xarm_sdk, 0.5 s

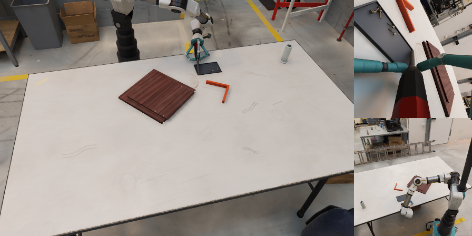R 557 -122 788, 32 -91 -28, -77 -42 49, 18, tips 0 -16 166, 13 6 166, -13 7 166. Base. Camera 903 -1390 1783, -23 61 -76, 93 36 1
arm.set_servo_cartesian([556.6, -122.4, 788.2, 119.5, -55.8, -5.7])
arm.set_gripper_position(86)
arm.move_thumb(0.0, -16.1, 166.4)
arm.move_index(13.4, 5.6, 166.5)
arm.move_middle(-13.3, 6.9, 166.3)
base.move(0.0, 0.0, 0.0)

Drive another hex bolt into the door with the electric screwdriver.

arm.set_servo_cartesian([557.5, -122.2, 789.6, 120.9, -55.4, -6.9])
arm.set_gripper_position(14)
arm.move_thumb(0.0, -2.1, 158.3)
arm.move_index(6.5, 1.6, 161.5)
arm.move_middle(-0.9, -6.9, 155.5)
base.move(0.0, 0.2, 0.0)
